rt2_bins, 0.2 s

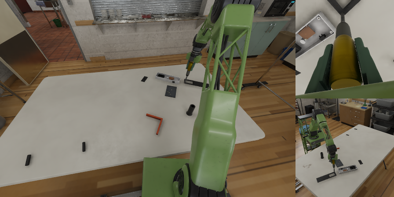R 902 -147 171, -10 10 -99, -65 -76 -1, 35. Base. Head 2 48. Camera 19 197 747, 67 2 -74, 3 -100 0

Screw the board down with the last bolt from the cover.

0 127 127 127 128 128 151 255 128 128 128 128 128
